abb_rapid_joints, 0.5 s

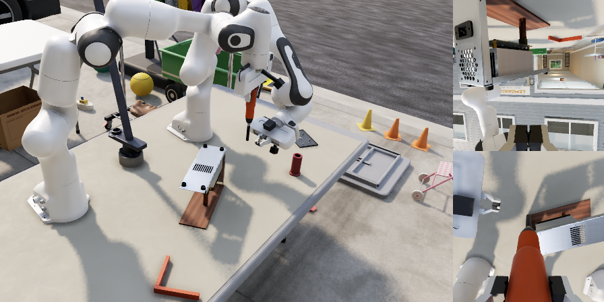R joints 33 16 19 87 -6 78 46, 475 130 411, 1 0 -100, 12 -99 0, 35. L joints -19 13 14 138 67 78 27, 480 216 189, -16 -94 -31, 98 -18 3, 2. Camera 1164 -1007 1012, -48 70 -53, 80 59 6
T_ROB_R: MoveAbsJ [33.3,15.7,19.4,87.2,-5.8,77.9,46.1], vmax, fine, tool0;
T_ROB_R: g_MoveTo 34.5;
T_ROB_L: MoveAbsJ [-18.7,13.4,14.4,138.1,66.6,78.4,27.3], vmax, fine, tool0;
T_ROB_L: g_MoveTo 1.7;

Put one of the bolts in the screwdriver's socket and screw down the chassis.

T_ROB_R: MoveAbsJ [34.7,15.5,17.7,87.2,-5.3,78.0,62.9], vmax, fine, tool0;
T_ROB_R: g_MoveTo 0.0;
T_ROB_L: MoveAbsJ [-14.8,15.9,19.0,138.2,77.0,78.3,27.6], vmax, fine, tool0;
T_ROB_L: g_MoveTo 0.2;
